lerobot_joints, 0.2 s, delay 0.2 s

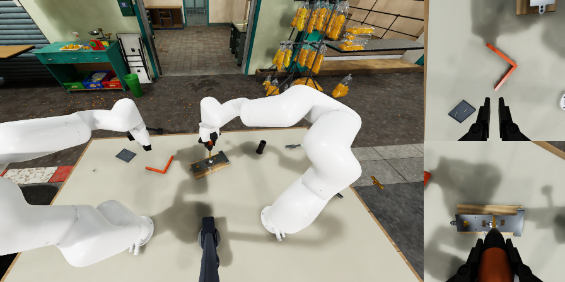R joints 32 3 7 120 -1 57 17, 432 -34 190, 1 0 -100, 39 -92 1, 36. L joints 39 -21 -34 139 -14 59 -59, 430 311 198, 0 0 -100, -96 -28 0, 13. Camera -83 -6 805, 65 -5 -76, -8 -100 0
{"right_j1.pos": 32.3, "right_j2.pos": 3.1, "right_j3.pos": 6.5, "right_j4.pos": 120.0, "right_j5.pos": -1.0, "right_j6.pos": 56.5, "right_j7.pos": 16.7, "right_grip.pos": 40, "left_j1.pos": 38.9, "left_j2.pos": -20.9, "left_j3.pos": -33.6, "left_j4.pos": 139.5, "left_j5.pos": -13.6, "left_j6.pos": 58.9, "left_j7.pos": -59.3, "left_grip.pos": 15}

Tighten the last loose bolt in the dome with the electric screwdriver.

{"right_j1.pos": 32.3, "right_j2.pos": 3.5, "right_j3.pos": 6.5, "right_j4.pos": 120.4, "right_j5.pos": -1.2, "right_j6.pos": 56.5, "right_j7.pos": 16.8, "right_grip.pos": 22, "left_j1.pos": 38.9, "left_j2.pos": -20.9, "left_j3.pos": -33.6, "left_j4.pos": 139.5, "left_j5.pos": -13.6, "left_j6.pos": 58.9, "left_j7.pos": -59.3, "left_grip.pos": 15}
